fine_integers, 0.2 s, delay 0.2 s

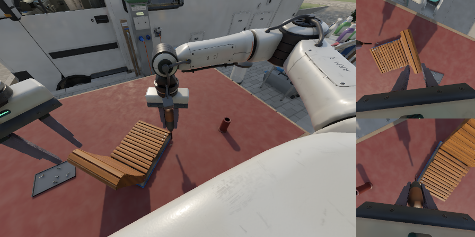R 422 -129 161, 0 0 -100, 46 89 0, 33. L 381 169 268, 0 0 -100, -53 85 0, 40. Base. Head -25 50. Camera 140 -33 553, 58 -27 -77, -42 -91 0
42176,-12909,16130,-7503,-30480,28,3326,38111,16862,26813,-8701,30171,31,4002,0,0,0,-4376,8723

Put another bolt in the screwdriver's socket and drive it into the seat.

41843,-12574,15328,-7503,-30484,28,0,38075,16860,26798,-8701,30168,29,4002,-16,0,0,-4369,8723
